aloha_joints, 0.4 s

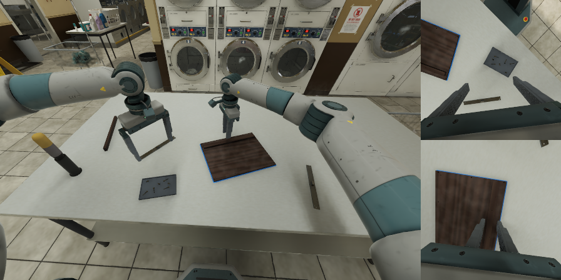R joints 83 12 -85 65 -98 91 -58, 729 -48 77, 0 0 -100, 94 34 0, 34. L joints 97 49 -91 119 -84 92 -60, 525 235 177, 0 0 -100, -77 64 0, 128. Torso joints 632. Base. Camera 138 5 600, 72 4 -70, 5 -100 0
[1.692, 0.852, -1.581, 2.079, -1.470, 1.601, -1.039, 1.00, 1.452, 0.204, -1.476, 1.127, -1.712, 1.584, -1.006, 0.27, 0.632, 0.000, 0.000, 0.000]

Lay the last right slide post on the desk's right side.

[1.691, 0.853, -1.581, 2.076, -1.470, 1.600, -1.043, 1.00, 1.451, 0.200, -1.476, 1.120, -1.713, 1.583, -1.009, 0.27, 0.632, 0.013, 0.064, 0.000]
